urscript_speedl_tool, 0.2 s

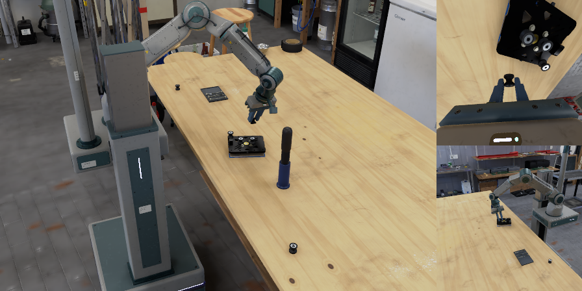R 132 909 1629, -25 92 32, -89 -8 -46, 23. Base. Camera 1006, -1 54 84, 100 1 0

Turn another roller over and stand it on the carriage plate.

speedl(in_tool([0.089, -0.014, -0.032, 0.00, -0.67, -0.25]), a=5)
rq_move(254)
set_base([0.000, 0.000, 0.00])
